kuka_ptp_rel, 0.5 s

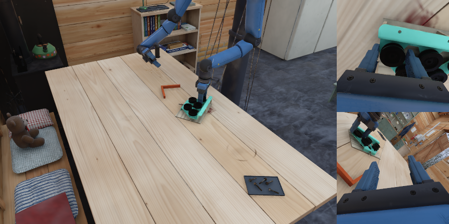R joints 20 23 30 78 -106 -9, 458 -134 180, 0 100 0, 50 -1 87, 64. L joints -3 -17 95 0 -78 -51, 314 202 40, 0 0 -100, 81 58 0, 58. Torso joints 819. Base. Camera 1119 1223 891, -39 -70 -60, -88 48 1

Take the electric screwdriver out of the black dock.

R: PTP_REL {A1 0.00, A2 0.77, A3 -1.83, A4 -0.30, A5 0.23, A6 -1.07}
L: PTP_REL {A1 0.01, A2 0.02, A3 -0.39, A4 0.00, A5 0.36, A6 -0.02}
SET_torso({t1 25.5})
